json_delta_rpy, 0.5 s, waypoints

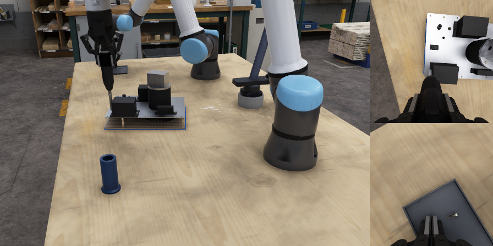R 499 -654 30, -18 -27 -95, -83 56 0, 2. L 548 77 239, -4 0 -100, -98 17 4, 34. Camera 562 1199 510, -22 -88 -41, -97 24 0

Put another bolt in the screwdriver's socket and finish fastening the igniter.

{"right": {"position": {"x": 0.5, "y": -0.3, "z": -0.3}, "rotation": {"roll": -0.4, "pitch": 0.2, "yaw": 0.1}, "grip": 0.00}, "left": {"position": {"x": 0.0, "y": 0.0, "z": -10.0}, "rotation": {"roll": -0.2, "pitch": -0.4, "yaw": 0.0}, "grip": 0.28}}
